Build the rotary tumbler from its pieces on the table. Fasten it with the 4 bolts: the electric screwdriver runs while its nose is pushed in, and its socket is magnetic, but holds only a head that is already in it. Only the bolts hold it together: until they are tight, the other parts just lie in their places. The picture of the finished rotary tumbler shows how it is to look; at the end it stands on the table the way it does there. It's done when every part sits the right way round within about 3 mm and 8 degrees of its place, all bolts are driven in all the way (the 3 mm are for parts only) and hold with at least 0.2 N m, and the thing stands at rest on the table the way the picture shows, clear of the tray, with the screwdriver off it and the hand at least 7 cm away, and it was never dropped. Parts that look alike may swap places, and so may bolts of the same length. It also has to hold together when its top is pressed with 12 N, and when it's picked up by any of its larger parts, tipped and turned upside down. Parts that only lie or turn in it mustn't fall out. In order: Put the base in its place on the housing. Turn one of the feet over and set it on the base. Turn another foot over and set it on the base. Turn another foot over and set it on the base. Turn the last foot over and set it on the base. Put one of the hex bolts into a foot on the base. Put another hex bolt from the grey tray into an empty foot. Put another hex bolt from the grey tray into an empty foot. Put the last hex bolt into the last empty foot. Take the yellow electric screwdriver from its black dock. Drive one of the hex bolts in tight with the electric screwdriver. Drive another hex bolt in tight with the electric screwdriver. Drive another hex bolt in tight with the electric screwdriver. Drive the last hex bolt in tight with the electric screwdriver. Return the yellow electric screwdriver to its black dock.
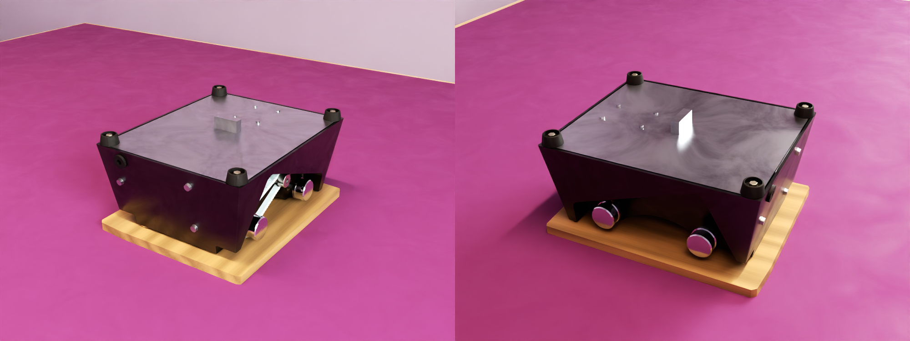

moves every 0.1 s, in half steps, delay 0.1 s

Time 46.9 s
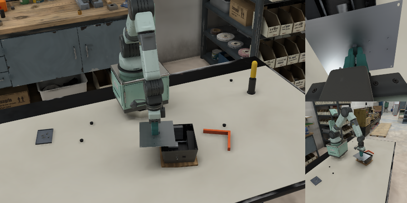C533 R496763600500600499503499400008e484634641

R589518526503498499500
R581530524
R563538518
R539534513
R520528509
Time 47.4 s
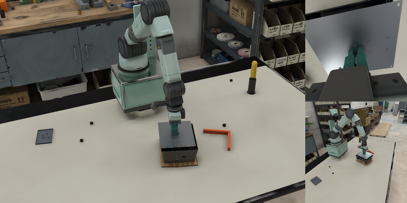C533 R515771605500600500504500400008e497640640

R508516502
hold
hold
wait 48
R500500500
R499502502499500502500
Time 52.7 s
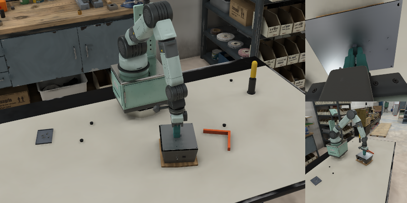C533 R516773606500600500504500400008e498642639

R498502503
R497500505
R498500503
R499502502
hold
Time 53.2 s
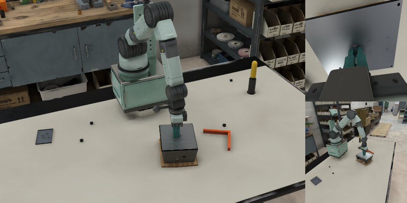C533 R515774606499600499504499400008e499642640

hold
hold
hold
R500500500
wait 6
Re486500492
hold
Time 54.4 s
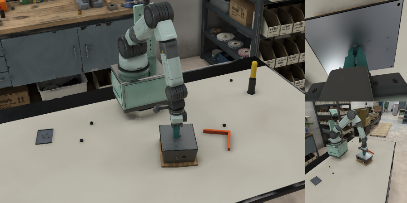C533 R515774607499600500504500400008e499642639

hold
hold
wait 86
R500496500
R499496502
R500498504
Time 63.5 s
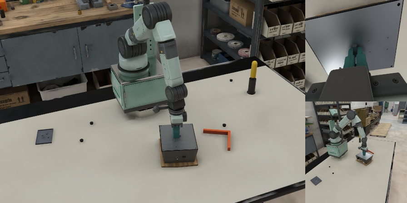C533 R515774607499600500504500400008e497642639

R500502504
hold
R500502500
R500502500
hold
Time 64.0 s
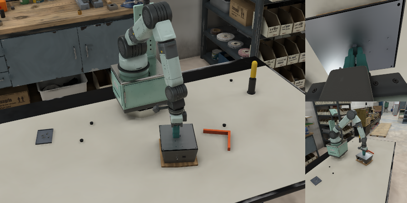C533 R515774607499600500504500400008e497642638

hold
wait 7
Re488500493
hold
hold
hold
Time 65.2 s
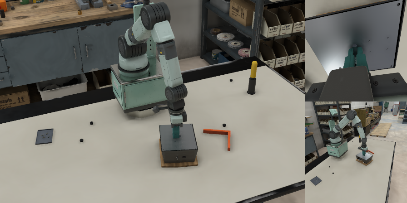C533 R515775607499600500504500400008e495643637

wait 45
R501498498
R501496498
R500498496
hold
R499500497
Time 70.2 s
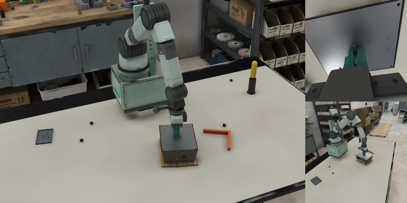C533 R515775607499600500504500400008e495643637

R500500500
R500502500
hold
hold
R500500500
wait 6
Re490502494
hold
hold
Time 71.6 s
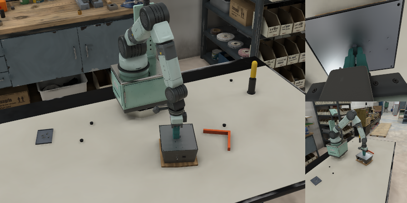C533 R515775607499600500504500400008e495643637

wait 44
R500500500500500500518
hold
hold
hold
hold
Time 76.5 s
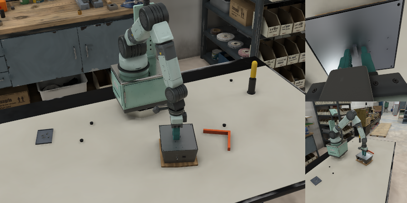C533 R515775607499600500504500400026e494643636

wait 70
R500498500
R500496500
R502486501
R502472501
R509462508500506504506
R521460519500516512500
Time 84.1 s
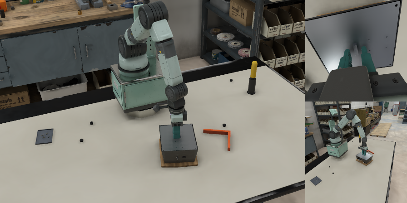C533 R515772607499600499504500400026e493641638

R542464536502530517500
R559472553502542524500
R573482566505548531500
R583494572509550533500
R587504569511550529500
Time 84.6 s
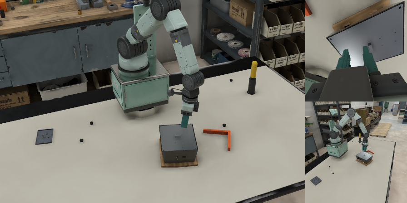C533 R527764617482598504476500403032e509638651

R592512572514552527500
R589512570515550525500
R590510571518548524500
R591514574521550524500
R584524570523548520500
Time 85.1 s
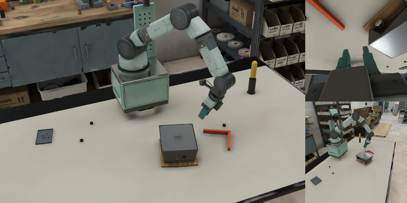C533 R550765636466590528436500423032e528653655

R584536570525548517500
R581548571524546514500
R575560562522542510500
R565572547518534508500
R546572529513524505500
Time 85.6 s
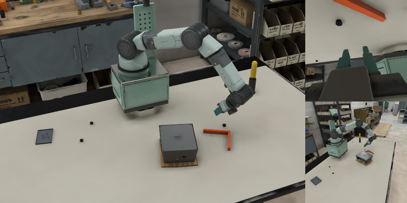C533 R572775654470575558411500455032e539675652

R526566515508514502500
R511548502
R504528498
R501512498
hold
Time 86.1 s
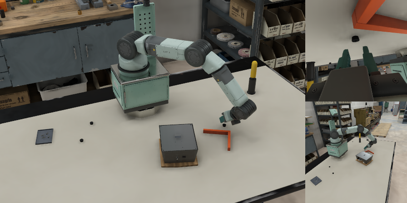C533 R578789658475570566406499465032e542692650

hold
hold
hold
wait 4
R500500500500500500496
R500504500
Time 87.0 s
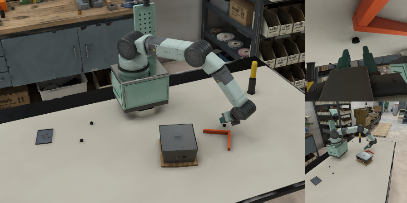C533 R578790658475571566406500465032e542692650

R499508497500500500496
R497516498
R497522498
R497522498
R499512497
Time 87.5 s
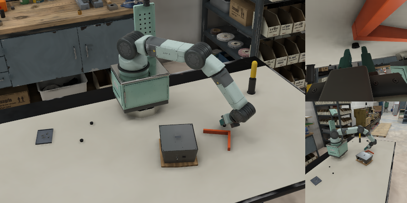C533 R578793657475571566406500465026e542695649

hold
R500502500
R500502500500500500496
hold
hold
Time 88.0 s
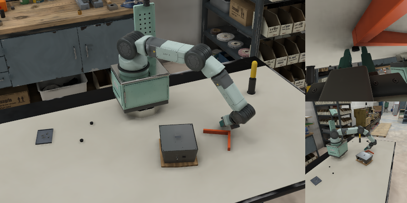C533 R578795657475571566406500465025e542697649

hold
R500500500500500500496
hold
R500500500500500500496
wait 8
R500498500495500497500
R500498500485500494500
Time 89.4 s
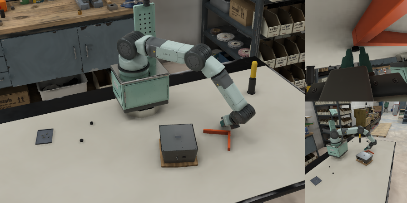C533 R578795657475571566406500465018e542697649

R500498500466500487500
R499500502448500481500
R499500502439500478500
R500500500435500476500
R501502498439500478500
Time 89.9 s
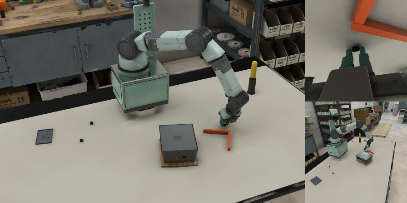C533 R578795658486591539406500466018e544676659

R499502497448500481500
R499504502464500486500
R498504508479500492500
R496506511
R495506513
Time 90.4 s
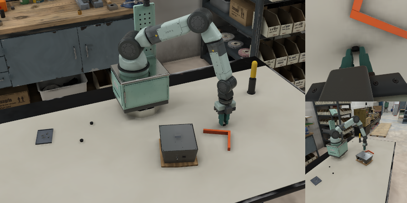C533 R577795658500600500406500466018e546664679

R494504515500500500500
R493504517
R493504517
R494504515
R496504514
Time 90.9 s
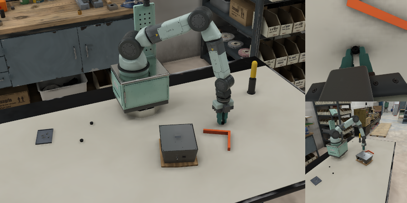C533 R575796662500600500406500466018e546664680

R496506514
R496506511
R495504509
hold
R500502500500500500515
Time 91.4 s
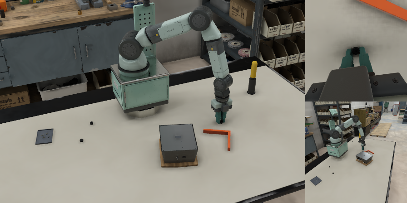C533 R574797665500600500406500466018e547664681

R501500498500500500510
hold
hold
hold
hold
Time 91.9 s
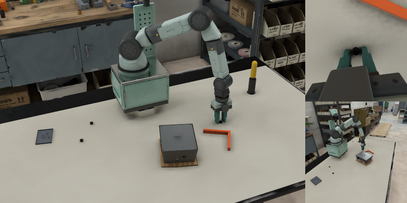C533 R574798665500600500406500466028e547664681

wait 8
R500500500500500500495
hold
hold
R500500500500500500495
hold
R500500500500500500495
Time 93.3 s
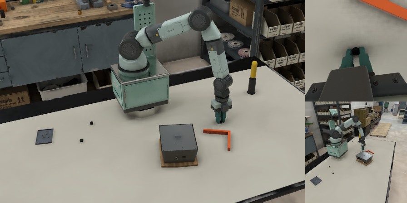C533 R574798665500600500406500466018e547664681

hold
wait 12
R502498501
R502492501
R499478502
R497464501
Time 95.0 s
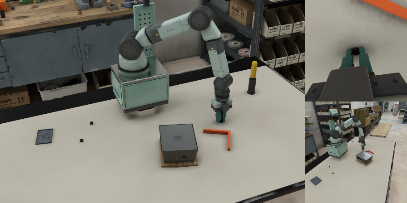C533 R575795665500600500406500466017e546662682

R495446497
R491432488
R486418469
R480418451
R473424436
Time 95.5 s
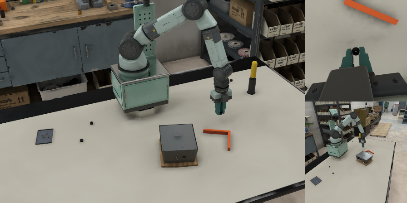C533 R572780660500600500406500466017e540651683

R464434426
R456442416e458464469
R452448412
R448458403
R446468394
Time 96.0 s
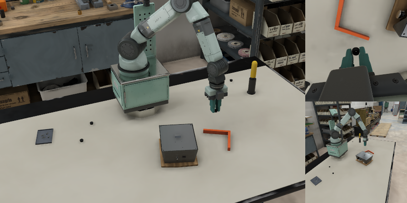C533 R562764640500600500406500466017e528640675

R449476394
R450482395
R451492397
R447502400
R449512401
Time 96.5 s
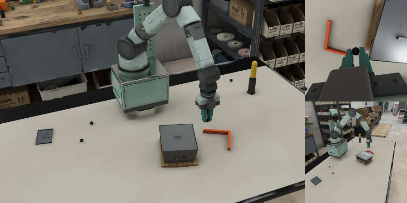C533 R547759610500600501406500466017e518641657

R452518400
R456526409
R460532419
R472536444
R484532472
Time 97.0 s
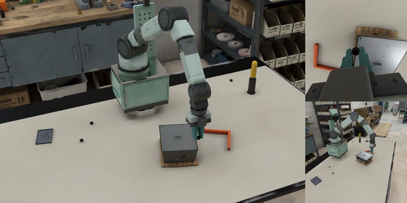C533 R536766589500600501406500466017e514650642

R493522489
R498510496
hold
hold
hold
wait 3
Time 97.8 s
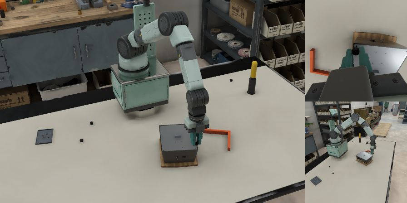C533 R535769587500600500406500466017e514652640

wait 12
R499506502
R497514501
R497520501
R498520499
R498516499
R498512499
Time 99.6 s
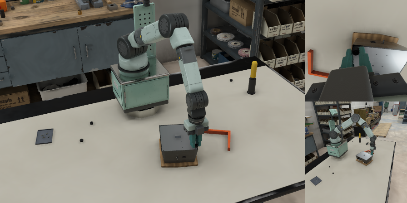C533 R535773587500600500406500466017e514655638

R500510500
R499508502
hold
R498504499
hold
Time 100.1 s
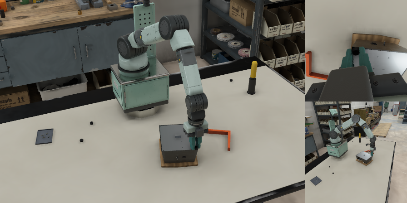C533 R535775587500600500406500466017e514656638

R500502500500500500515
R500500500500500500510
hold
R500500500
hold
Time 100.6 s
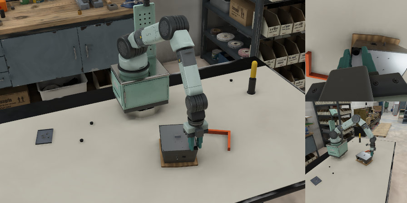C533 R535775587500600500406500466027e514656638

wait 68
R500498500
R500496500
R500484500
R497470501500500500505
R478460501502498501500
R457454503507498504500
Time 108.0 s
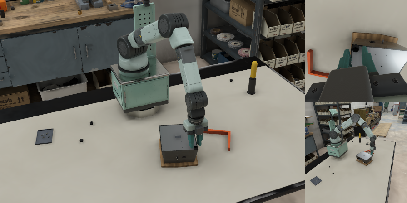C533 R533770587500600501406500465032e512652639

R428460509513496505500
R407472513518494506500
R396482516518494506500
R393486516518494508500
R389490519518494508500
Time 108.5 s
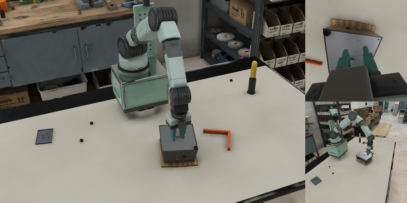C533 R513763590495599512408501462032e503646638

R387494522517494507500e463492488
R386496524517494507500
R388496525516494509500
R387498527516494509500
R390500531514494508500
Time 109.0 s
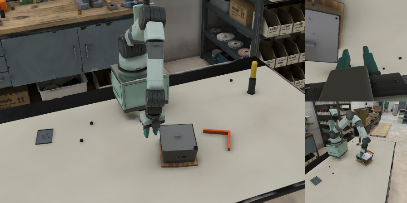C533 R480761597487595528410500456032e490644634

R389504532516494509500
R388504534516494509500
R387508536516494509500
R391510536516494509500
R395512541516496509500
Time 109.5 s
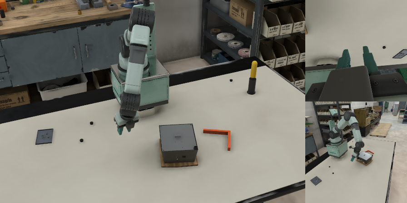C533 R451763606478589539413500451032e480646629

R397512546516494509500
R398514552516494509500
R399518554515494511500
R402522554515494511500
R400528557515494511500
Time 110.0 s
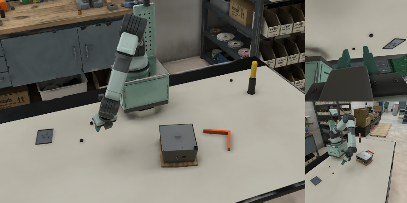C533 R425767619469581550415500447032e471652624

R406538554515494511500
R411548553513494510500
R425560549511494509500
R437570544509496508500
R456570532507496504500
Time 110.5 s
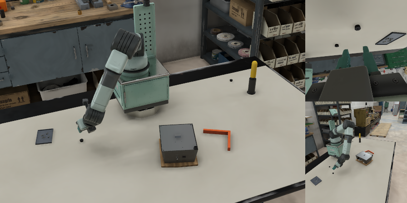C533 R405779632461573557417500444032e465663617

R478558515503498502500
R495536501e503538488
R501518498
R502506497
hold
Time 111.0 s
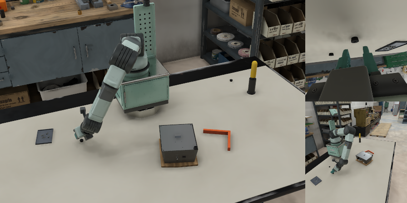C533 R400790635459571558418500443032e462677612

R500500500
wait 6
R500500500500500500496
R500504500
R498508499
R498516499500500500497
